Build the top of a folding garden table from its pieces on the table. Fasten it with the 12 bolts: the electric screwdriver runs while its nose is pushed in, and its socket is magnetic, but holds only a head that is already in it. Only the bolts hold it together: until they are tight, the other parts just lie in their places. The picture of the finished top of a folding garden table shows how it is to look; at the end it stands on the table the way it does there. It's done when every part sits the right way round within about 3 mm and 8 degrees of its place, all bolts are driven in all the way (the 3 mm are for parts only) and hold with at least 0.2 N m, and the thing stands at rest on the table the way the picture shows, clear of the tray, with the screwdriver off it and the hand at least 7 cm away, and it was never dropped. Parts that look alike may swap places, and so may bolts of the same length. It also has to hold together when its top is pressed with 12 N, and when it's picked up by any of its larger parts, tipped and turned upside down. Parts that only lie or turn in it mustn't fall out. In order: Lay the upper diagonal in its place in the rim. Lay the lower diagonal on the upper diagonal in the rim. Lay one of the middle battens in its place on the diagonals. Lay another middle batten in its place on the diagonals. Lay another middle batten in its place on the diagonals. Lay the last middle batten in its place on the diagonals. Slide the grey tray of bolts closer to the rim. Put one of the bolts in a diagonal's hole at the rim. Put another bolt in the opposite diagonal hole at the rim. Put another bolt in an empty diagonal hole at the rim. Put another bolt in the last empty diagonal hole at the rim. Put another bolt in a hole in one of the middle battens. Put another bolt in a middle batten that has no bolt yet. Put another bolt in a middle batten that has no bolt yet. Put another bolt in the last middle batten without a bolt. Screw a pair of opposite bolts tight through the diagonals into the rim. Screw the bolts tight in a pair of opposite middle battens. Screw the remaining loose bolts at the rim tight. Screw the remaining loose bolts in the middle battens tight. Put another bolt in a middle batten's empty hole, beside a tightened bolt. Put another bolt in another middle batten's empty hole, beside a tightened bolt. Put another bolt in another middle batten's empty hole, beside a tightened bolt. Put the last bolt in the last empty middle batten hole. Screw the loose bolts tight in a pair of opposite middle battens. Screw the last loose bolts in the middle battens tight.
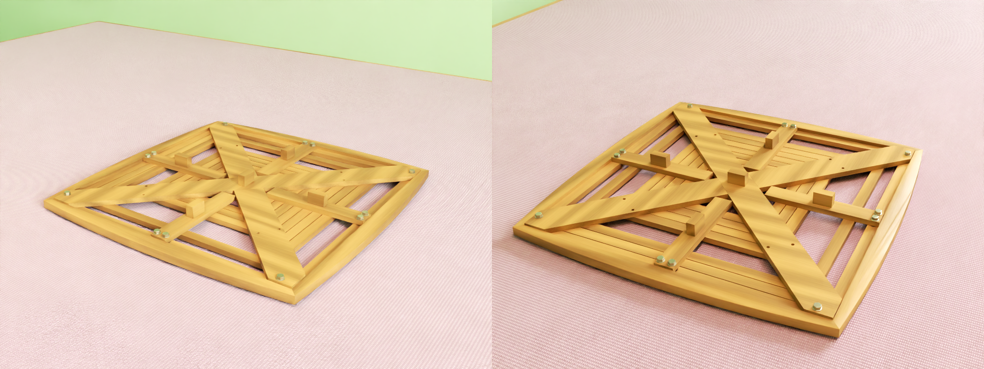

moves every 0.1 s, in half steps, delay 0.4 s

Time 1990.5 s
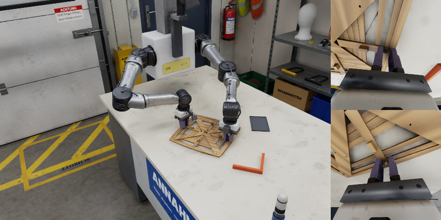C530 R514717575499600501433500426017e436660558 L571718539501600500584499446017e581657617

hold
hold
hold
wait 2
R500500500500478500500
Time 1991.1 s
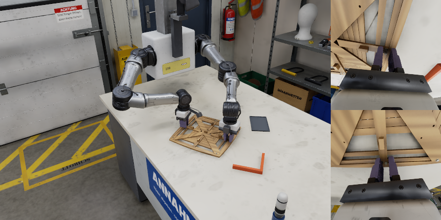C530 R514717575499600501455500411017e437658557 L571718539501600500584499446017e581657617

R500500500500434500500e504482496
R500500500500422500500
R500498498500456500500
R500500500500488500500
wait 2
